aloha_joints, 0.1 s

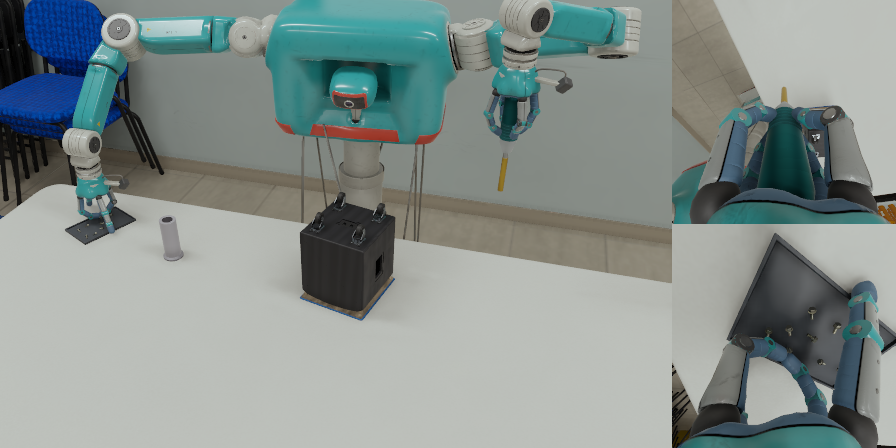R joints 21 93 -64 85 -80 46 -143, 285 -642 767, 0 0 -100, 74 -67 0, 0, tips 0 -5 111, 86 0 117, 0 6 111, -81 0 119. L joints 88 83 -59 108 -69 105 69, 399 350 1154, -1 1 -100, 94 35 0, 27, tips 0 20 122, 20 0 122, 0 -20 122, -21 0 122. Torso joints 461. Base. Camera 1589 264 1693, -82 -17 -55, -20 98 -1
[1.532, 1.455, -1.025, 1.889, -1.205, 1.834, 1.202, 0.21, 0.000, 0.020, 0.122, 0.020, 0.000, 0.122, 0.000, -0.020, 0.122, -0.021, 0.000, 0.122, 0.367, 1.617, -1.121, 1.477, -1.393, 0.798, -2.504, 0.00, 0.000, -0.005, 0.111, 0.086, 0.000, 0.117, 0.000, 0.006, 0.111, -0.081, 0.000, 0.119, 0.461, 0.000, 0.000, 0.000]

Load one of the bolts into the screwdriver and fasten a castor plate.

[1.534, 1.454, -1.024, 1.888, -1.203, 1.836, 1.203, 0.09, 0.000, -0.009, 0.102, -0.021, 0.002, 0.084, -0.002, 0.021, 0.088, 0.021, 0.002, 0.084, 0.367, 1.619, -1.120, 1.475, -1.389, 0.800, -2.509, 0.00, 0.000, 0.002, 0.105, 0.082, 0.000, 0.119, 0.000, -0.006, 0.102, -0.077, 0.000, 0.121, 0.461, 0.000, 0.000, -0.001]
